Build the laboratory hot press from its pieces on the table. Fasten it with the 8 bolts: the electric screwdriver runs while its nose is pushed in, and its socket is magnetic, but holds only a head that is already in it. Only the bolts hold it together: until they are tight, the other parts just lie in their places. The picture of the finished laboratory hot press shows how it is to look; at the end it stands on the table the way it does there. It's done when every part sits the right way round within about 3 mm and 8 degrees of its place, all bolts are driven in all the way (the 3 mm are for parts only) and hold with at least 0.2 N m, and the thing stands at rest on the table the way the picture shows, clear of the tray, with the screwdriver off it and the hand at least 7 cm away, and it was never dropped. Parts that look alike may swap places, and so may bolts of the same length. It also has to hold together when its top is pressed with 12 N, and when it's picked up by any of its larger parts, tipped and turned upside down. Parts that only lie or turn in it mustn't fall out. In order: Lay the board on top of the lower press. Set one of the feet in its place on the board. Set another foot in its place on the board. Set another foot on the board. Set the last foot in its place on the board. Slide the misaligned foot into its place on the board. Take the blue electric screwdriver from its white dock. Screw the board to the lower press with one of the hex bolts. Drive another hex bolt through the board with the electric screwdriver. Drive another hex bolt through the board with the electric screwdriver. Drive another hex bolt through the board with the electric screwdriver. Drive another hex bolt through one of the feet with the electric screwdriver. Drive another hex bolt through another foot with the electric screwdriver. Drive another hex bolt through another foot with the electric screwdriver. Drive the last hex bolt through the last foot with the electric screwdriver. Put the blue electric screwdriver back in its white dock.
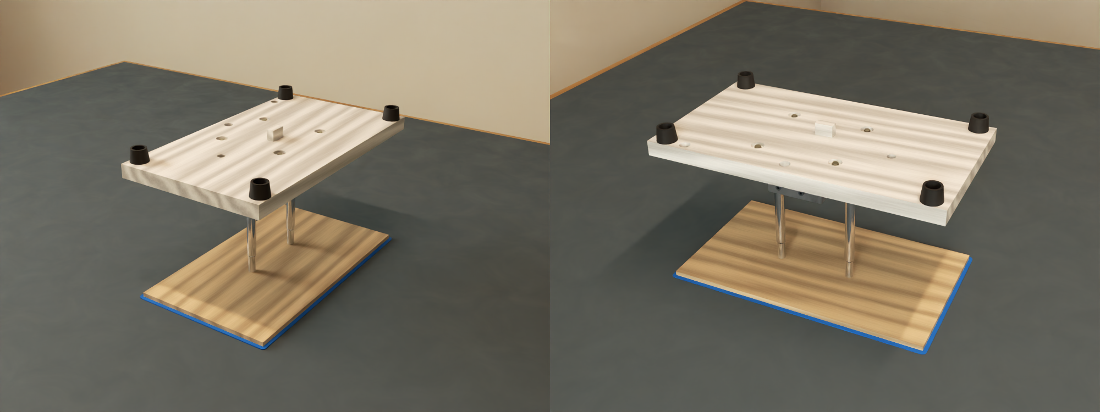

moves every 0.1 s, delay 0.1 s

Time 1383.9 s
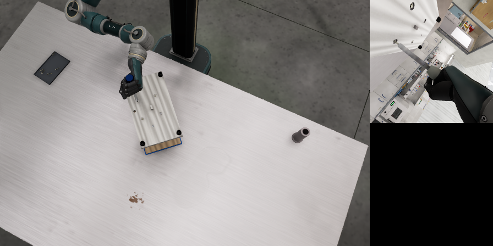C572 R441753358423508437563513424000t535564602i520538568m505536567r490533563l478531560e398761452

R501502500
R501502500
R501502501
R502502501
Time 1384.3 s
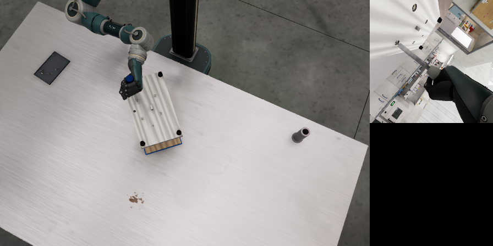C572 R441754358423508437563513424000t535564602i520538568m506536567r491533563l478531560e398761452

hold
Ri501507490
hold
hold
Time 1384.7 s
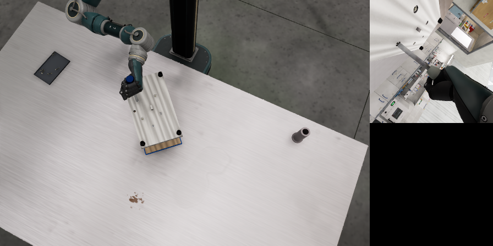C572 R441754358423508437563513424000t535564602i520538568m506536567r491533563l478531560e398761452

hold
hold
hold
hold
Rl500510488
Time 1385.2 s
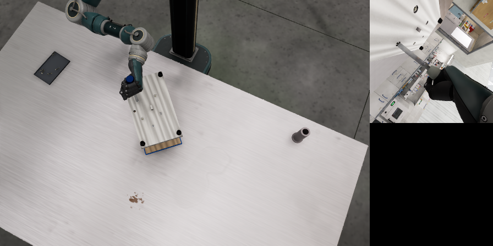C572 R441754358423508437563513424000t535564602i520538568m506536567r491533563l478532560e398761452

hold
Rr500509492
hold
hold
Rr499509492
hold
hold
hold
hold
hold
hold
Rr498509492l499510488
hold
hold
hold
hold
hold
Rr499509492
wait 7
Rm499508493
hold
hold
hold
hold
hold
Ri500507490m500508493
R501501501l500510488
R501503501
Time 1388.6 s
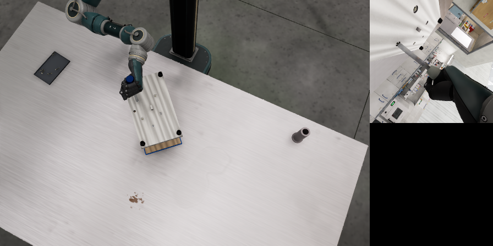C572 R442754358423508437563513424000t535564602i520538568m505536567r491533563l478531560e398762452

R501505501500499501500
R501507500
Rr500509492
hold
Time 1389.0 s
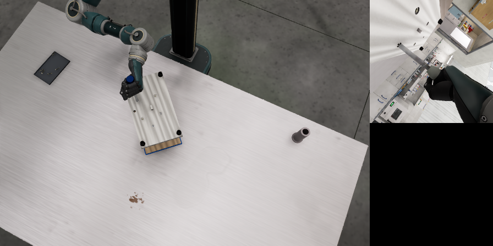C572 R442755358423508437564512424000t535564602i520538568m505536567r491533563l478532560e398762453

R501505500500500502500
hold
R501505501i501507490
Rr499509492
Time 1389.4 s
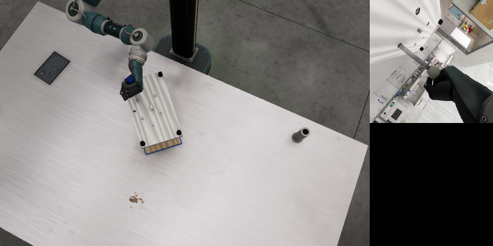C572 R442755358423508436564512424000t535564602i520538568m505536567r491533563l478532560e398762453

hold
R501505501m500508493
hold
hold
